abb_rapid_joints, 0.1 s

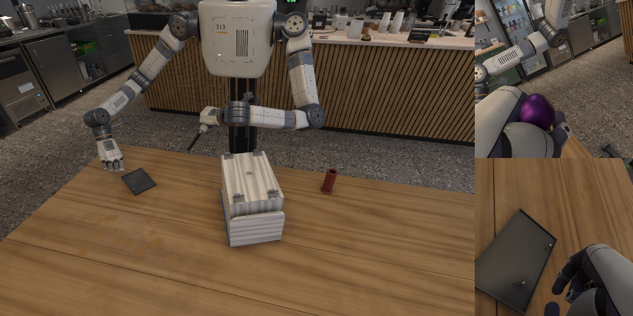R joints 1 46 -3 86 69 -63 -60, 474 -425 60, 3 -15 -99, 63 77 -10, 3, tips 18 34 106, 18 60 108, 7 44 74, -10 40 65, -21 39 59. L joints 32 19 -46 103 94 -85 -41, 329 -45 235, -44 -22 -87, 24 91 -35, 0, tips 36 -65 102, 20 -35 71, 5 -35 70, -9 -32 63, -22 -31 61. Torso joints 798. Base. Camera 1104 223 712, -77 -16 -62, -21 98 0
T_ROB_R: MoveAbsJ [1.4,45.8,-3.5,85.6,68.9,-62.8,-60.2], vmax, fine, tool0;
T_ROB_R: g_MoveTo 2.6;
T_ROB_R: Set_thumb [17.9,34.1,105.7];
T_ROB_R: Set_index [18.2,59.6,107.5];
T_ROB_R: Set_middle [6.6,43.8,73.7];
T_ROB_R: Set_ring [-9.5,40.3,65.0];
T_ROB_R: Set_little [-21.0,38.7,59.5];
T_ROB_L: MoveAbsJ [31.8,19.0,-46.4,103.1,94.3,-85.1,-40.9], vmax, fine, tool0;
T_ROB_L: g_MoveTo 0.0;
T_ROB_L: Set_thumb [36.3,-65.2,102.0];
T_ROB_L: Set_index [19.7,-35.5,71.2];
T_ROB_L: Set_middle [5.5,-34.6,70.0];
T_ROB_L: Set_ring [-9.1,-32.0,63.4];
T_ROB_L: Set_little [-21.7,-30.9,60.7];
Set_torso [798.2];
Set_base [0.0,0.0,0.0];

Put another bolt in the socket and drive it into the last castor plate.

T_ROB_R: MoveAbsJ [-2.7,44.4,-0.7,89.6,63.3,-58.4,-48.8], vmax, fine, tool0;
T_ROB_R: g_MoveTo 2.7;
T_ROB_R: Set_thumb [18.0,33.7,105.9];
T_ROB_R: Set_index [18.1,59.7,107.2];
T_ROB_R: Set_middle [6.6,43.8,73.5];
T_ROB_R: Set_ring [-9.5,40.2,66.3];
T_ROB_R: Set_little [-20.7,38.8,59.9];
T_ROB_L: MoveAbsJ [31.9,19.0,-46.4,103.4,94.2,-85.1,-40.8], vmax, fine, tool0;
T_ROB_L: Set_thumb [34.3,-69.8,98.9];
T_ROB_L: Set_index [21.5,-42.3,53.3];
T_ROB_L: Set_middle [6.7,-44.6,56.2];
T_ROB_L: Set_ring [-10.9,-42.0,55.4];
T_ROB_L: Set_little [-22.5,-41.9,48.6];
